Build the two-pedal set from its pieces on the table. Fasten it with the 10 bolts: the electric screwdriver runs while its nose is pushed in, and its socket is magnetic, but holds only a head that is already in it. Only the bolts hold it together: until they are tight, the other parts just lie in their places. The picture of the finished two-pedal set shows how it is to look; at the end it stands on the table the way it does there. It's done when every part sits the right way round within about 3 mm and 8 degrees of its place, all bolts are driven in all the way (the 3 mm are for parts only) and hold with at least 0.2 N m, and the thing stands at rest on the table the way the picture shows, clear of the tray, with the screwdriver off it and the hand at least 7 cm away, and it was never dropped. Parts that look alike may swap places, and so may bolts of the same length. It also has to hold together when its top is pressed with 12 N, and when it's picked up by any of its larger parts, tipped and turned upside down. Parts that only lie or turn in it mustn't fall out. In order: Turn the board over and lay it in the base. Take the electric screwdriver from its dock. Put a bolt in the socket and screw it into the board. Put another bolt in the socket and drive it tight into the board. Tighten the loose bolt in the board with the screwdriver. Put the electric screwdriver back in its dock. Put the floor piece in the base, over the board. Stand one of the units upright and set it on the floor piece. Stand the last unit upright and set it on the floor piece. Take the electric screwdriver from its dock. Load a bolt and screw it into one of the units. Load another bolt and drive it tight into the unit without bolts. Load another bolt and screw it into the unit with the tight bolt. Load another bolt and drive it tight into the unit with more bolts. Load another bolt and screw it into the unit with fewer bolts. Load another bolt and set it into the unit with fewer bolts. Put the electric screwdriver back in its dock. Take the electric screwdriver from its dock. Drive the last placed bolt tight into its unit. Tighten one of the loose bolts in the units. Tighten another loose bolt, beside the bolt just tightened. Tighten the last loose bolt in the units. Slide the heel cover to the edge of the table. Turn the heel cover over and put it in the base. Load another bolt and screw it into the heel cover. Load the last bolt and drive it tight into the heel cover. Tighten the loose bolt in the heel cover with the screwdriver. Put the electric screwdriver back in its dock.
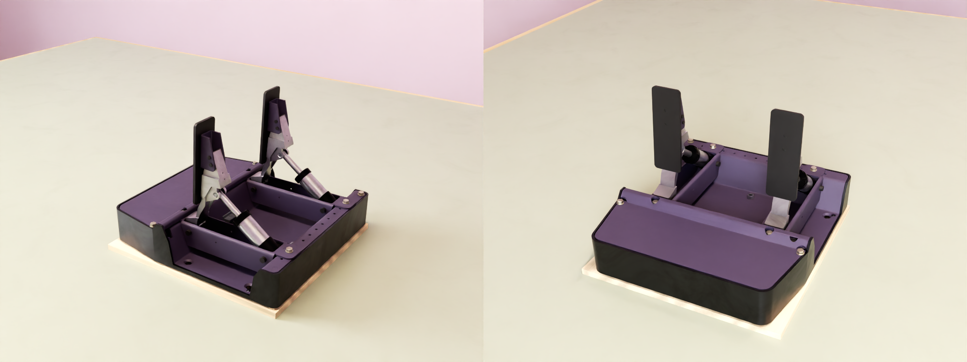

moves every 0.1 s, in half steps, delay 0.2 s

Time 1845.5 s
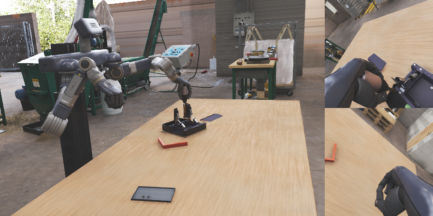C514 R443583592499600501593501464000t516544606i519550607m506543571r490541563l479539558e376592580 L528599715499600499413499451027t514474624i524432625m506432625r490457556l478458551e486547779

hold
hold
hold
hold
hold
hold
hold
hold
hold
Lm500508498
hold
hold
hold
hold
hold
hold
hold
hold
hold
hold
hold
Lm500509497
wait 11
Li499510498
hold
hold
Li499510497
hold
hold
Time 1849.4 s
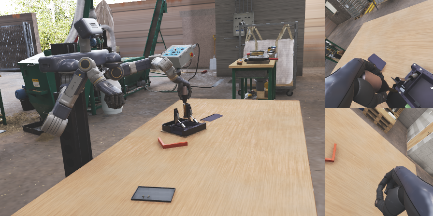C514 R443583592499600501593501464000t516544606i519550607m506543571r490541563l479539558e376592580 L528599715499600499413499451027t514474624i524432626m506432625r490457556l478458551e486547779

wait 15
Lt502480495
hold
hold
Lt502480494
hold
hold
hold
hold
Lt503480494
hold
hold
L500486500500504500500
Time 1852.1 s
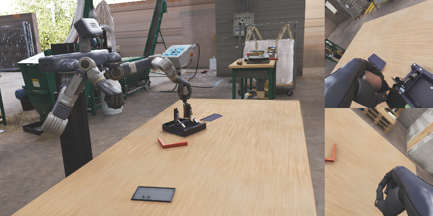C514 R443583592499600501593501464000t516544606i519550607m506543571r490541563l479539558e376592580 L528599715499600499413499451027t515474624i525432625m507432625r490457556l478458551e486547779

L503466499499508502500
L510440495499514504500
L517412489499522504500
L525398483496528505500e501478492
L528400480496534505500e507494486
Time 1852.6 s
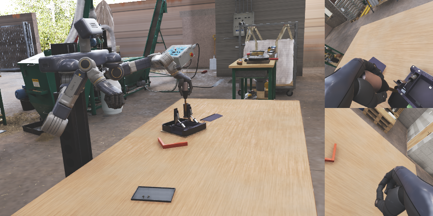C514 R443583592499600501593501464000t516544606i519550607m506543571r490541563l479539558e376592580 L531587713496600499408496461027t515474624i525432625m507432625r490457556l478458551e485543779

L533414478496542505500t502480494
L540432476497550503500
L548454472497554501500
L550478466496558499500
L547506468498556495500
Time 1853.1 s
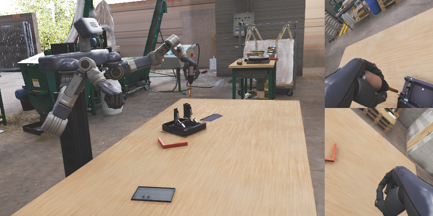C514 R443583592499600501593501464000t516544606i519550607m506543571r490541563l479539558e376592580 L541567707491600499400491501027t515474624i525432625m507432625r490457556l478458551e487541774

L541538472498550493500
L535566478498540493500i498510497
L528588480499534491500
L520590484499526491500
L512578489498518495500
